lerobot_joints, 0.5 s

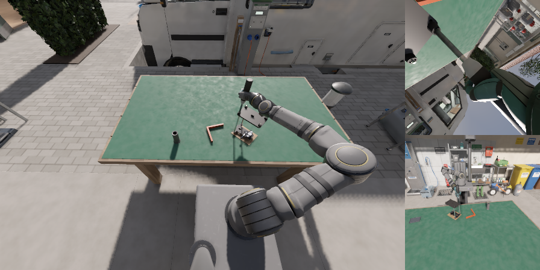R joints 73 65 78 105 -27 -8 -132, 650 -69 331, 95 -28 -13, 26 95 -15, 0, tips 29 51 88, 16 29 62, 4 28 61. Torso joints 595. Base. Head 1 55. Camera 11 159 797, 58 1 -82, 2 -100 0
{"j1.pos": 72.8, "j2.pos": 64.7, "j3.pos": 77.9, "j4.pos": 104.7, "j5.pos": -27.4, "j6.pos": -7.5, "j7.pos": -131.6, "grip.pos": 0, "thumb_x.pos": 29.3, "thumb_y.pos": 51.3, "thumb_z.pos": 87.6, "index_x.pos": 16.3, "index_y.pos": 28.6, "index_z.pos": 61.7, "middle_x.pos": 4.5, "middle_y.pos": 27.8, "middle_z.pos": 61.3, "t1.pos": 595.4, "forward.pos": 0.0, "left.pos": 0.0, "turn_left.pos": 0.0, "pan.pos": 1.1, "tilt.pos": 54.9}

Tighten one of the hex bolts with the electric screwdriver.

{"j1.pos": 72.7, "j2.pos": 65.4, "j3.pos": 77.7, "j4.pos": 104.8, "j5.pos": -28.0, "j6.pos": -8.0, "j7.pos": -132.0, "grip.pos": 0, "thumb_x.pos": 28.1, "thumb_y.pos": 62.2, "thumb_z.pos": 80.8, "index_x.pos": 17.5, "index_y.pos": 38.5, "index_z.pos": 44.6, "middle_x.pos": 5.2, "middle_y.pos": 36.8, "middle_z.pos": 44.4, "t1.pos": 595.2, "forward.pos": 0.0, "left.pos": -0.1, "turn_left.pos": 0.0, "pan.pos": 1.0, "tilt.pos": 54.9}
